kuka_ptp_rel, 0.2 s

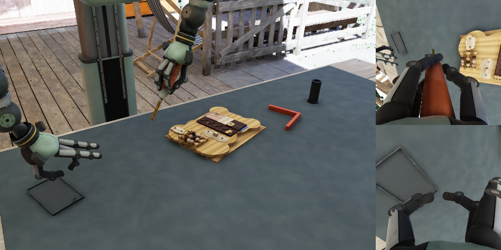R joints 64 52 -92 63 -58 24 25, 537 -352 78, -2 47 -88, 24 86 45, 16, tips 0 -17 129, 23 100 132, 0 16 131, -23 103 129. L joints 79 35 -96 112 -58 -8 73, 453 10 214, 2 -42 -91, 0 91 -42, 27, tips 0 15 144, 23 0 146, 0 -30 147, -23 -1 146. Torso joints 849. Base. Camera 1332 -454 644, -74 45 -50, 52 85 0

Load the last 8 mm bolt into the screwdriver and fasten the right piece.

R: PTP_REL {A1 4.37, A2 -0.74, A3 -7.33, A4 2.57, A5 3.22, A6 -2.20, A7 -13.70}
R: GRIP(15.7)
L: PTP_REL {A1 1.21, A2 5.51, A3 -0.50, A4 4.32, A5 -2.72, A6 0.15, A7 -0.47}
L: GRIP(12.0)
SET_torso({t1 -0.8})
